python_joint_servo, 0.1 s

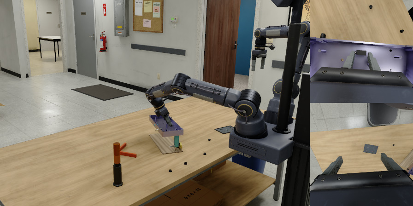R joints 15 -5 1 95 -19 85 -14, 338 -381 452, 0 1 -100, -1 100 1, 110. L joints 19 72 29 49 -24 78 -113, 601 177 137, -22 -43 -88, -89 46 0, 37. Torso joints 595. Base. Camera -645 1482 793, 70 -66 -28, -69 -73 1
right.servo_j([0.259, -0.084, 0.011, 1.664, -0.338, 1.481, -0.241])
right.gripper.move(0.110)
left.servo_j([0.335, 1.254, 0.507, 0.850, -0.421, 1.354, -1.964])
left.gripper.move(0.037)
torso.move(0.595)
base.move(0.000, 0.000, 0.000)

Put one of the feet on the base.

right.servo_j([0.226, -0.090, 0.046, 1.766, -0.343, 1.412, -0.189])
left.servo_j([0.328, 1.221, 0.512, 0.860, -0.413, 1.376, -1.952])
left.gripper.move(0.039)
